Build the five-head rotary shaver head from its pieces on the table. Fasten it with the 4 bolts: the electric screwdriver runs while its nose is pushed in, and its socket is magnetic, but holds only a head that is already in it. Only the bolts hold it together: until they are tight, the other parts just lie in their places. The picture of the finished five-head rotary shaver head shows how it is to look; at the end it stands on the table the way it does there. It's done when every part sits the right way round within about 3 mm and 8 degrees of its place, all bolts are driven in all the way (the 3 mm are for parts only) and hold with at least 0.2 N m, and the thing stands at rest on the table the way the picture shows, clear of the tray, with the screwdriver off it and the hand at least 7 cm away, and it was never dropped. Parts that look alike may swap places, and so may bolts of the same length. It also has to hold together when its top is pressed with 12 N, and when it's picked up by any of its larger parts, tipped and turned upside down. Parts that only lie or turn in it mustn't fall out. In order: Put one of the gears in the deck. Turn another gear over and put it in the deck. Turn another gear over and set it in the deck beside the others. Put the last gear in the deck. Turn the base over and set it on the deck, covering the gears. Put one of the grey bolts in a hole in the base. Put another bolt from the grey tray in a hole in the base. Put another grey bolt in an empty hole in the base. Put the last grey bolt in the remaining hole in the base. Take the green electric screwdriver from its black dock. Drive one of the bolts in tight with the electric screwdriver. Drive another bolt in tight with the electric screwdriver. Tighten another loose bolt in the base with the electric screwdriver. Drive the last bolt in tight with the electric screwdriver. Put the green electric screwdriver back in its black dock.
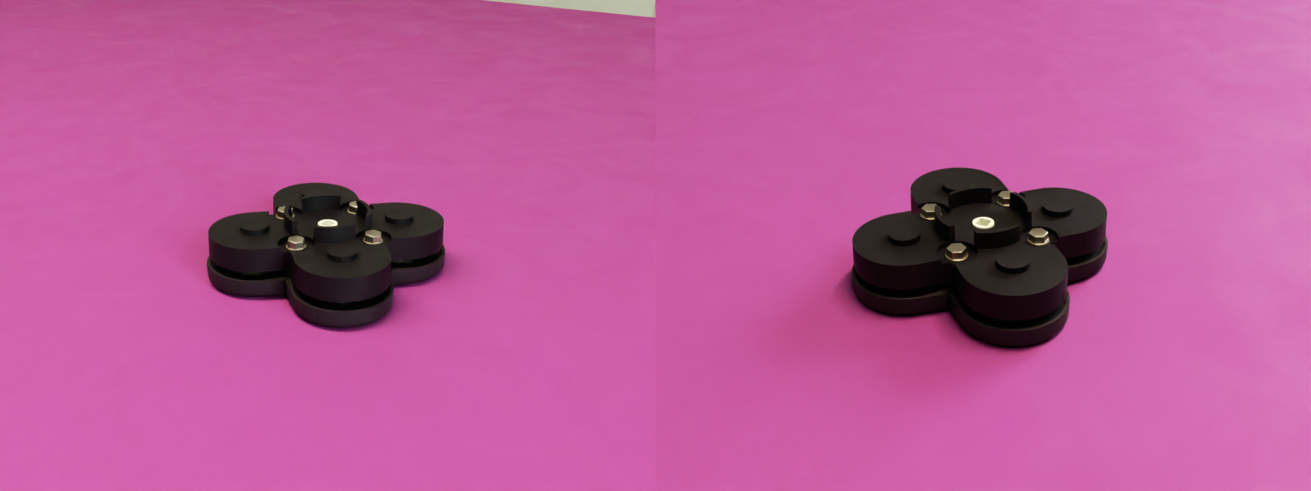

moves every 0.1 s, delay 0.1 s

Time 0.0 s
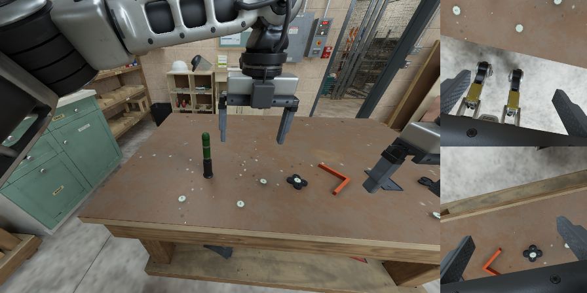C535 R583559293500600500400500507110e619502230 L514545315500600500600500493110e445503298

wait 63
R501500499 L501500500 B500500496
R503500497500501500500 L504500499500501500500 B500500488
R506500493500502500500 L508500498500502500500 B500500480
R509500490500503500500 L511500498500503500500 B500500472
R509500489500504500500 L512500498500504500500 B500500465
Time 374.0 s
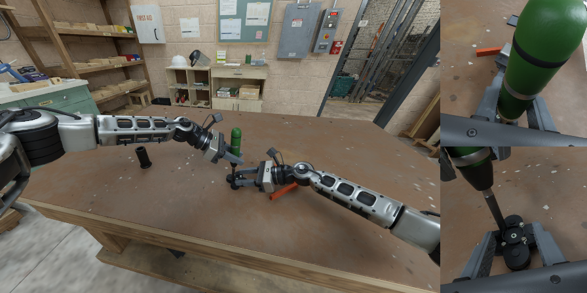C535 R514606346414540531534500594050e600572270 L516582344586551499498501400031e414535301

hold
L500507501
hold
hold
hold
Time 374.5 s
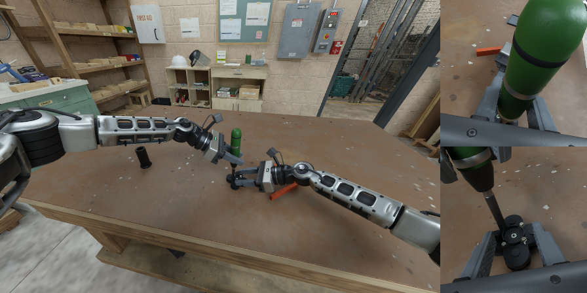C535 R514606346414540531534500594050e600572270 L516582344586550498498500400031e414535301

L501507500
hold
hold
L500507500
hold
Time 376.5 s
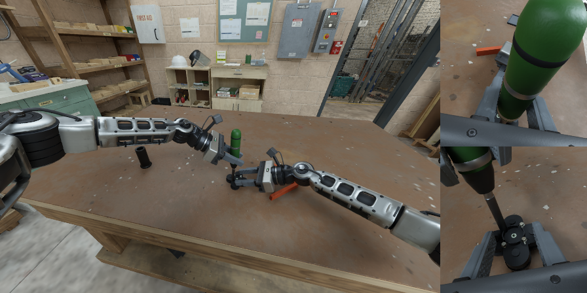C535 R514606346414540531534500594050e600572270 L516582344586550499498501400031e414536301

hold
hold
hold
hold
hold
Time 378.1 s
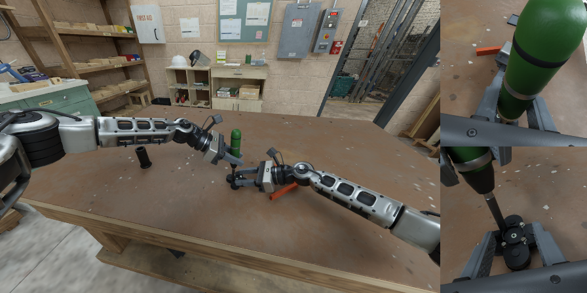C535 R514606346414540531534500594050e600572270 L516582344586550499498501400031e414536301

hold
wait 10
L500506500
L500505500
L500503500
L500501500
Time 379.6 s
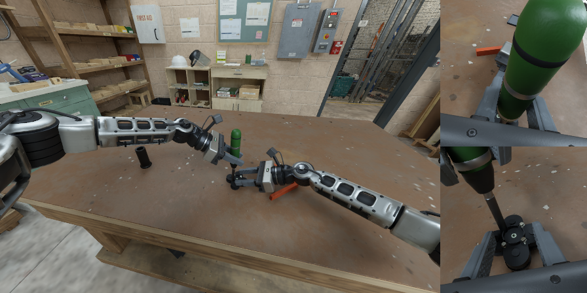C535 R514606346414540531534500594050e600572270 L516582344586550499498501400031e414535301

L500498500
L500495500
L502491499
L505487498
L509490497
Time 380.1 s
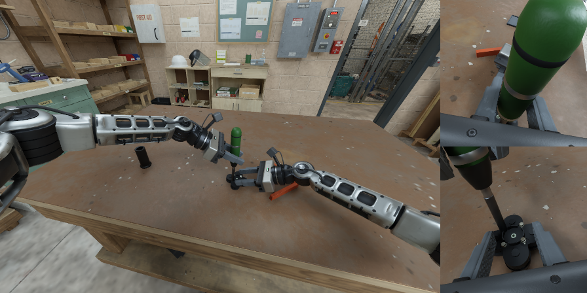C535 R514606346414540531534500594050e601572270 L516579343586551499498501400031e414532301

L512495497
L512497498
L509499498
L505500499
hold
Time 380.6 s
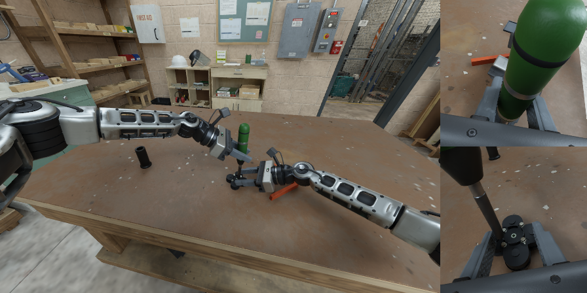C535 R513606346414540531534500594050e600572270 L521577341586551498498500400031e417531302

hold
hold
hold
hold
hold
hold
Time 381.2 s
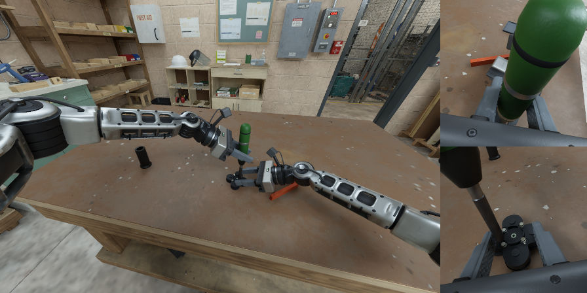C535 R514606346414540531534500594050e600572270 L522577341586550498498500400031e417531302

hold
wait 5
L500502501
L500504501
L500505502
L500504502
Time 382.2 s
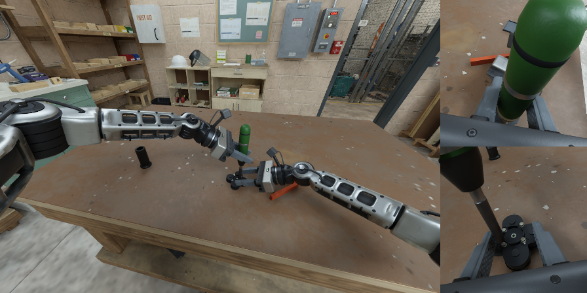C535 R514606346414540531534500594050e600572270 L522578341586550498498500400031e417532302

L500503501
L501503500
hold
L500502501
hold
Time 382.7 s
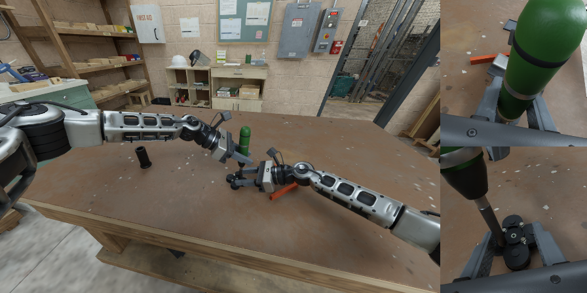C535 R514606346414540531534500594050e600572270 L522579341586550498498500400031e417533302

L500502501
hold
L499501501
L499501500
L499501499
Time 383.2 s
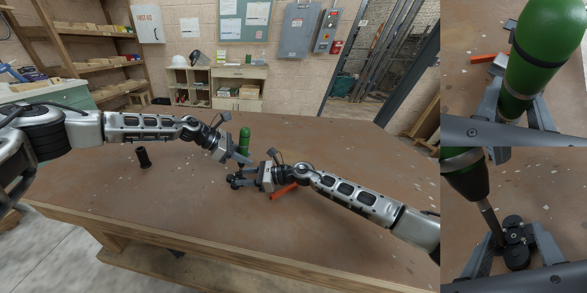C535 R514606346414540531534500594050e600572270 L522580341586550498498500400031e417533302

L501501500
L502501502
hold
L500500503
L499500502
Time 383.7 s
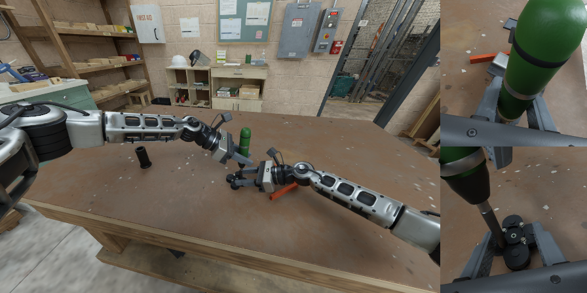C535 R514606346414540531534500594050e600572270 L522580341586551498498500400031e418533302

L498501501
hold
hold
L500501501
L501502501
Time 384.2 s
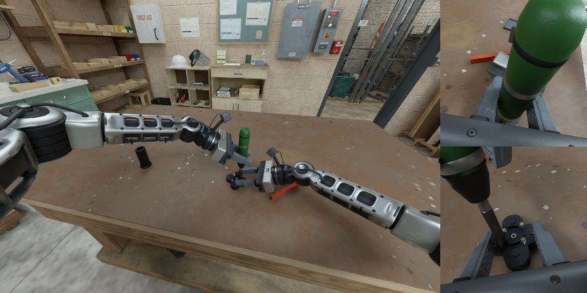C535 R514606346414540531534500594050e600572270 L522580341587550498498500400031e417534302

L501504500
L501505500
L500506501
L500507501
L500508501
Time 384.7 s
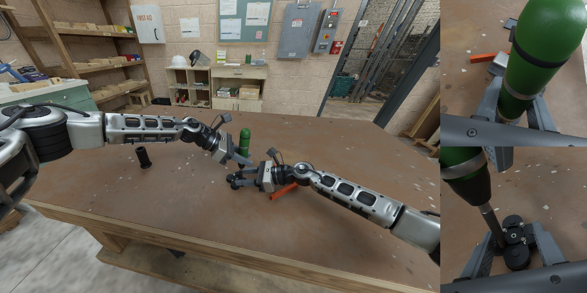C535 R514606346414540531534500594050e600572270 L522581341586550498498500400031e418534302

L501508501
hold
hold
hold
L500506500
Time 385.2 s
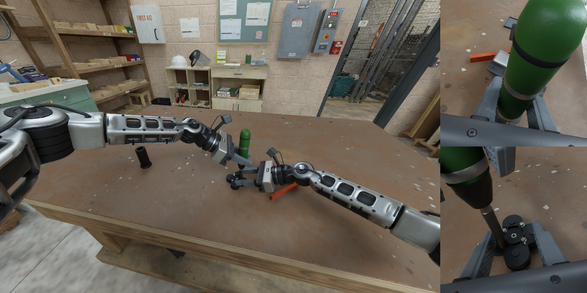C535 R514606346414540531534500594050e600572270 L522581341586551498498500400031e418534303

hold
hold
hold
hold
hold
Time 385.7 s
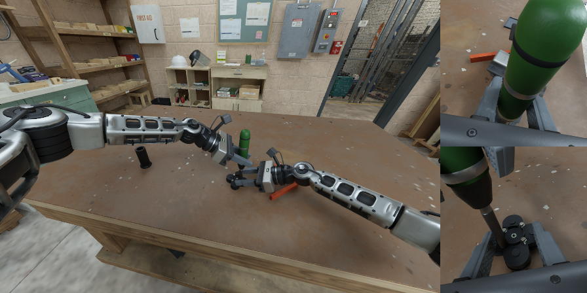C535 R514606346414540531534500594050e600572270 L522582341586551499498501400031e418534302

L501507501
hold
L500507501
hold
L500507501
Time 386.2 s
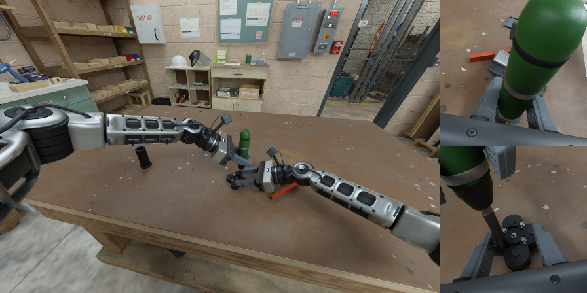C535 R514606346414540531534500594050e600572270 L522582341586550498498500400031e418534303

hold
L500508501
hold
hold
hold
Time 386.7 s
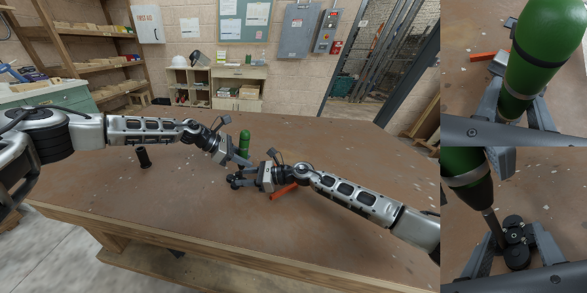C535 R514606346414540531534500594050e600572270 L522582341586550498498500400031e418535303

hold
hold
hold
hold
L500508501
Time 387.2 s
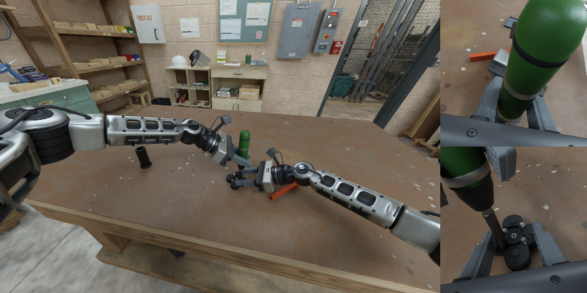C535 R514606346414540531534500594050e600572270 L522582341586550498498500400031e418535303

hold
hold
L500508501
hold
hold
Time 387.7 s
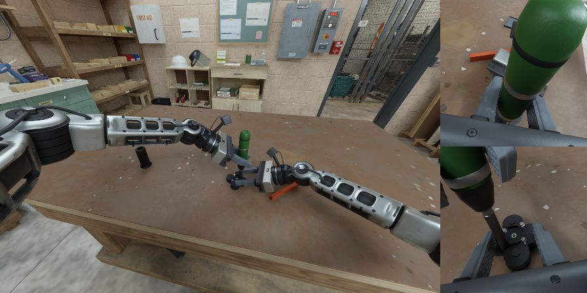C535 R514606346414540531534500594050e600572270 L522582341586550498498500400031e418535303

hold
hold
hold
hold
hold
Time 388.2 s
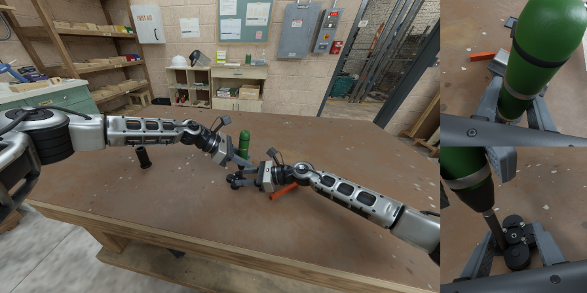C535 R514606346414540531534500594050e600572270 L522582341586550498498500400031e418535303

hold
hold
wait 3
L501506501
L501505501
L500502501
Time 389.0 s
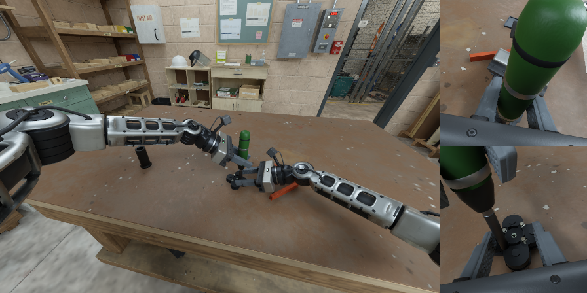C535 R514606346414540531534500594050e601572270 L522582341586550498498500400031e418535303

L500499501
L500496501
L501493502
L502489505
L503487508
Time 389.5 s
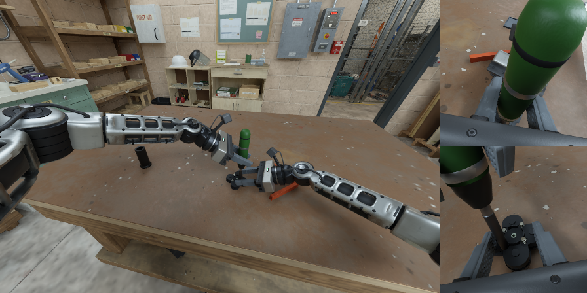C535 R514606346414540531534500594050e601572270 L522580341586551498498500400031e418533302

L503494512
L504497514
L504499512
L503500508
hold
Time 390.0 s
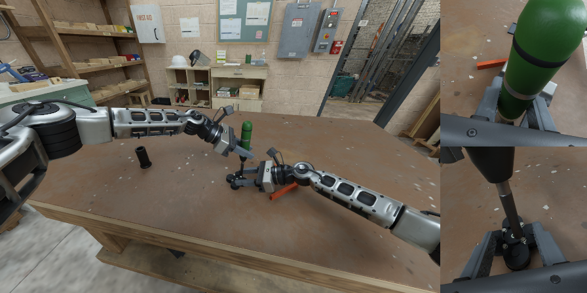C535 R514606346414540531534500594050e600572270 L524577347586551498498500400031e422533304

hold
hold
hold
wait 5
L500501501
L499503501
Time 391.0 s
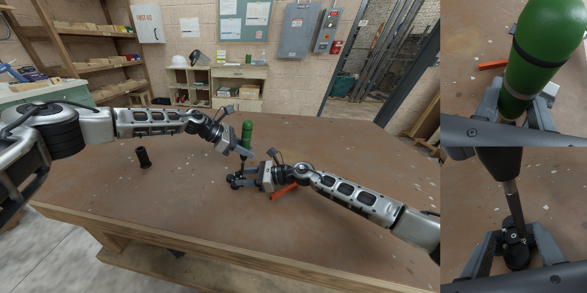C535 R514606346414540531534500594050e600572270 L524577347586550498498500400031e423533304

L498504501
L499504501
L500503501
L500503501
hold
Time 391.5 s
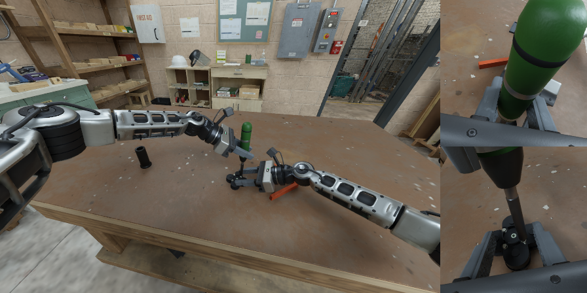C535 R514606346414540531534500594050e600572270 L524579347586550498498500400031e422534304

L500502501
hold
L500502501
hold
L499501501
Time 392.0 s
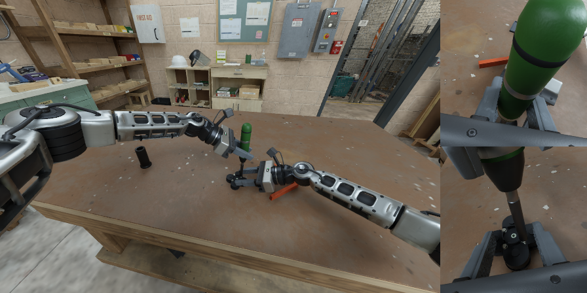C535 R514606346414540531534500594050e600572270 L524580347586550498498500400031e422535304

L498501500
L499501499
L500501499
L502501501
L502501502
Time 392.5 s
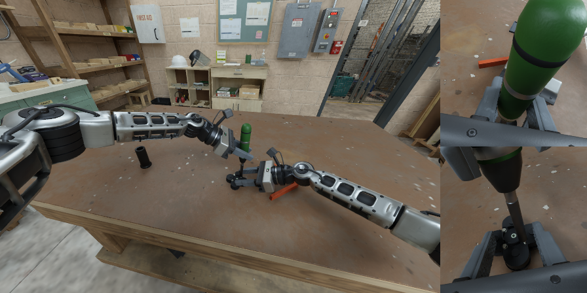C535 R514606346414540531534500594050e600572270 L524580347586550499498501400031e422535304

L500501503
L498501503
L498501501
L498501500
L499502500
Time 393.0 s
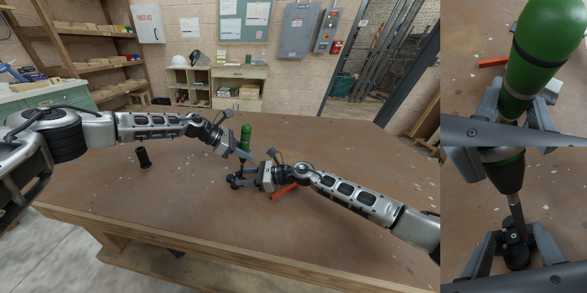C535 R513606346414540531534500594050e600572270 L524580347587550498498501400031e422535304

hold
L500503501
L501503501
L501505502
L500506502
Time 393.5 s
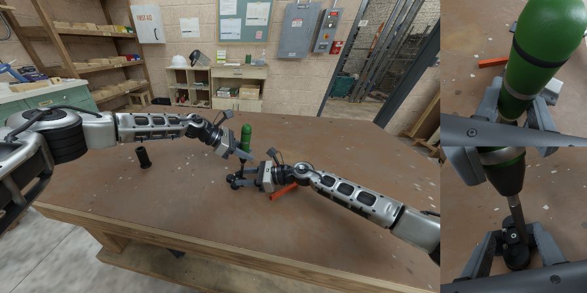C535 R514606346414540531534500594050e600572270 L524581348587550498498500400031e423536304

L500507501
L501507501
L501507501
L500507501
L500507501
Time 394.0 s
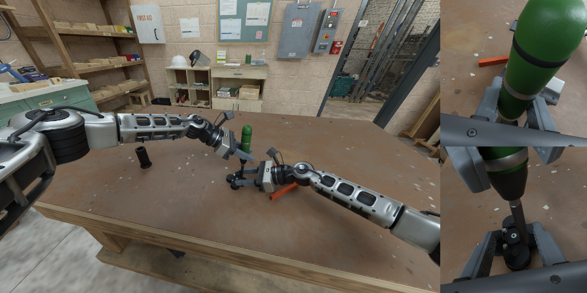C535 R514606346414540531534500594050e600572270 L524581348586550498498500400031e423536304

hold
hold
hold
hold
hold
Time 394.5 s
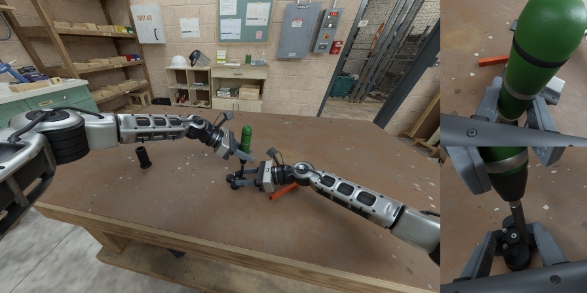C535 R514606346414540531534500594050e600572270 L524582348586550498498500400031e423536304

hold
hold
hold
hold
L500506501
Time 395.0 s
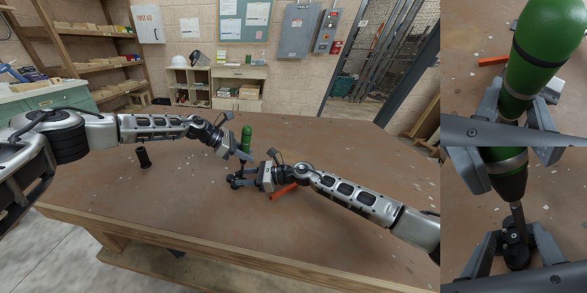C535 R514606346414540531534500594050e600572270 L524582348586550498498500400031e423536304

L500507501
hold
hold
L500507501
hold
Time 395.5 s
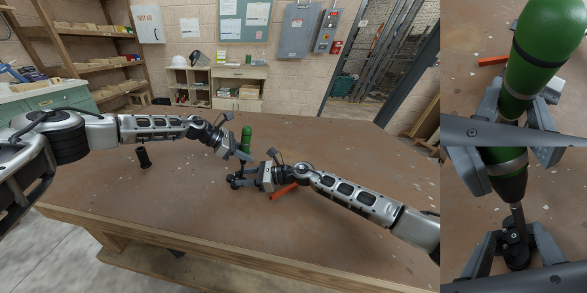C535 R514606346414540531534500594050e600572270 L524582348586550498498500400031e423536304

L500507501
hold
L500508501
hold
hold
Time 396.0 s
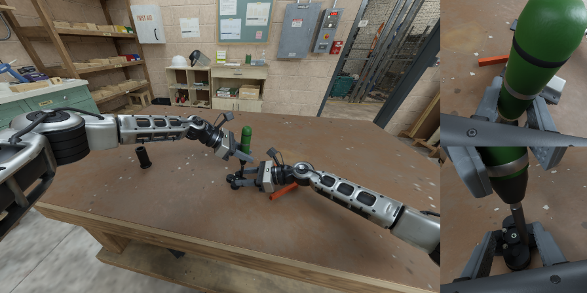C535 R514606346414540531534500594050e600572270 L524582348586550498498500400031e423537304

hold
hold
hold
hold
L500508501
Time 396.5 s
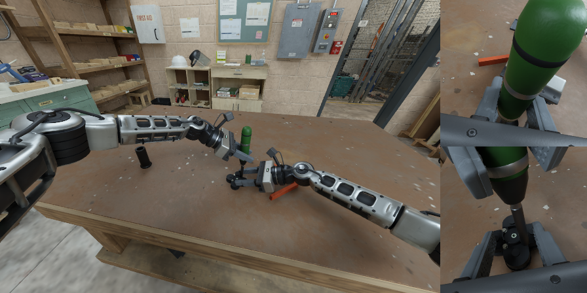C535 R514606346414540531534500594050e600572270 L524582348586550498498500400031e423537304

hold
hold
hold
hold
hold
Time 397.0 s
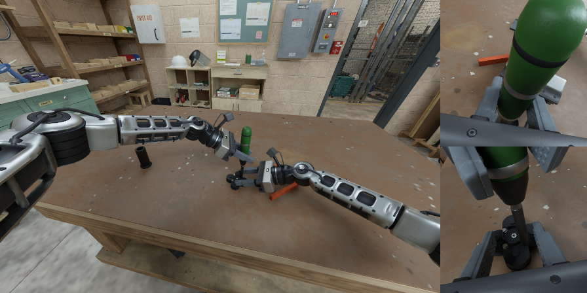C535 R514606346414540531534500594050e600572270 L524582348586550499498500400031e423537304

hold
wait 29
L500507501
L500506501
L500504501
L500501501
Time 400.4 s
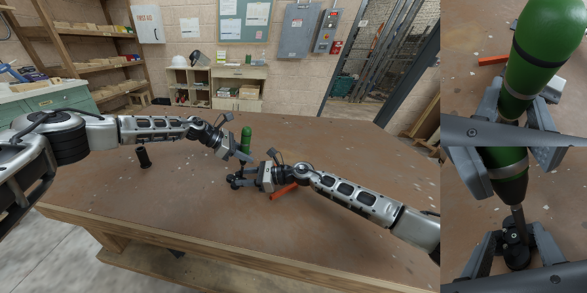C535 R514606346414540531534500594050e600572270 L524582348586550498498500400031e423537304

L500499501
L500495501
L498492501
L495488503
L491488504
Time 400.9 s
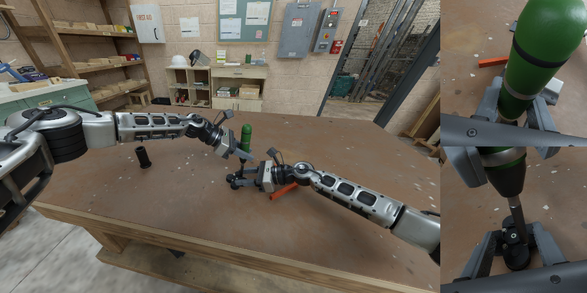C535 R514606346414540531534500594050e600572270 L523579348586550498498500400031e422534304

L488494505
L488497506
L490499505
L494500503
hold
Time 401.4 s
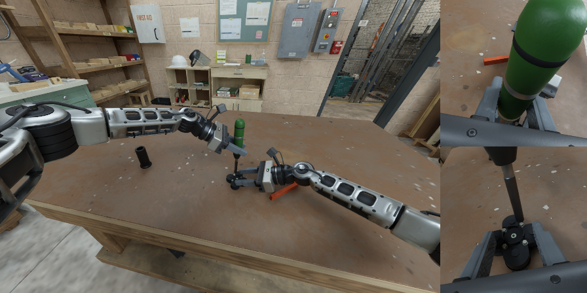C535 R514606346414540531534500594050e600572270 L518577350586550498498500400031e419534303

hold
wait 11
L500502501
L500504501
L500505502
L499504502
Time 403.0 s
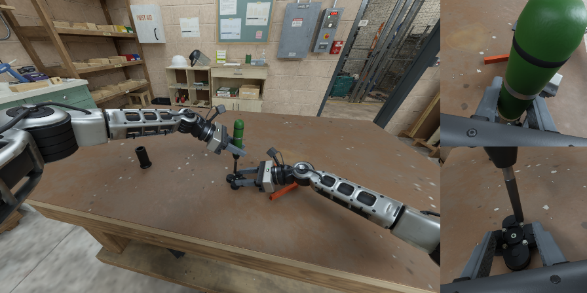C535 R514606346414540531534500594050e600572270 L518578350586550498498500400031e419534303

L499503501
L500503501
L500503501
hold
L500501501
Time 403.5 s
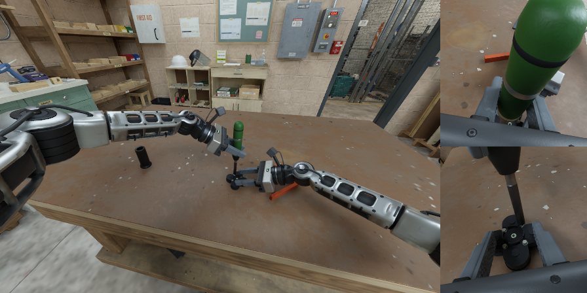C535 R514606346414540531534500594050e600572270 L518579350586550498498500400031e419535303

L500502501
L499502501
hold
L499501501
L499501500
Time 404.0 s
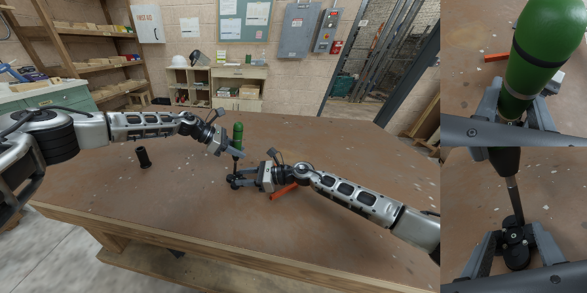C535 R514606346414540531534500594050e600572270 L518580350586550498498500400031e419536303

L500502500
L501502501
L501502502
L500502503
L499502503
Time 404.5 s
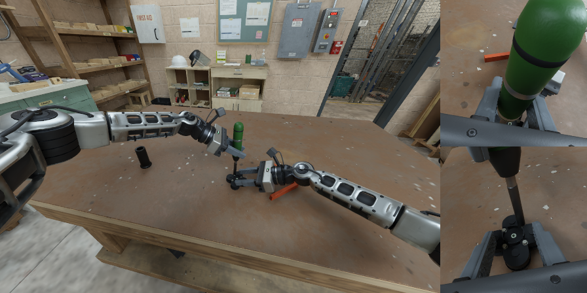C535 R514606346414540531534500594050e600572270 L518580350586550498498500400031e419536303

L498503501
hold
L500503501
hold
L500504501
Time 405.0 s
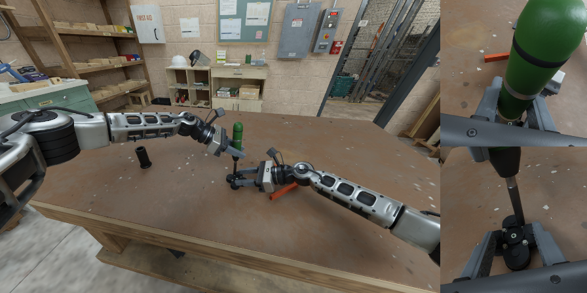C535 R514606346414540531534500594050e600572270 L518580350587550498498500400031e419536303

L500506501
L500507501
L501507501
L500507501
L500507501
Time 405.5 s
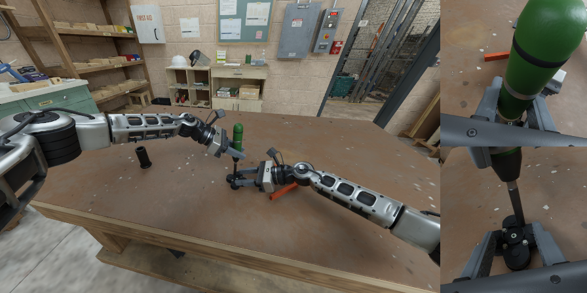C535 R514606346414540531534500594050e600572270 L518581350586550498498500400031e419536303

hold
L500507502
hold
L500507501
hold
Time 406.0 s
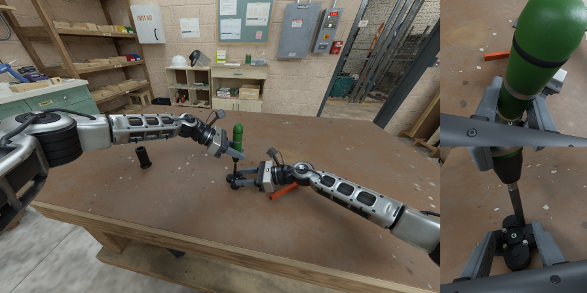C535 R514606346414540531534500594050e600572270 L518582350587550498498500400031e420537303

hold
hold
hold
hold
hold
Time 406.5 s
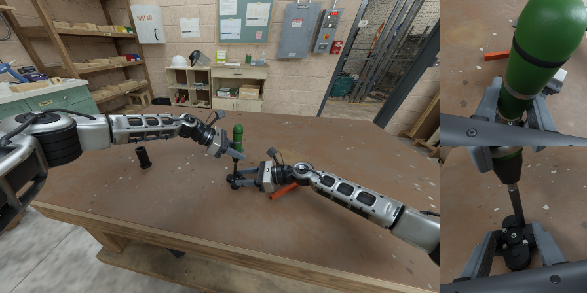C535 R514606346414540531534500594050e600572270 L518582350587550498498500400031e420537303

hold
L500507501
hold
L500507501
L500507501
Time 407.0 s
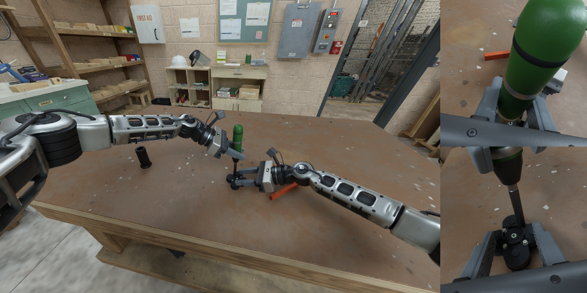C535 R514606346414540531534500594050e600572270 L518582350587550498498500400031e420537303

hold
L500507501
hold
hold
L500507501
